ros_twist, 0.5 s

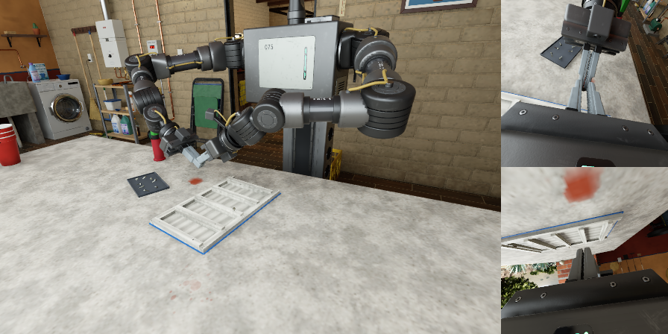R 500 -98 82, 0 82 -57, -100 0 0, 2. L 500 -78 101, 0 -82 -57, -100 0 0, 11. Base. Camera 1031 457 388, -75 -52 -40, -56 83 -3

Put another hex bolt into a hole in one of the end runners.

right_twist: {linear: {x: 0.001, y: 0.000, z: -0.001}, angular: {x: 0.00, y: 0.00, z: 0.00}}
right_gripper: {position: 0.016}
left_twist: {linear: {x: 0.000, y: 0.000, z: -0.001}, angular: {x: 0.00, y: 0.00, z: 0.00}}
left_gripper: {position: 0.000}
cmd_vel: {linear: {x: 0.000, y: 0.000}, angular: {z: 0.000}}
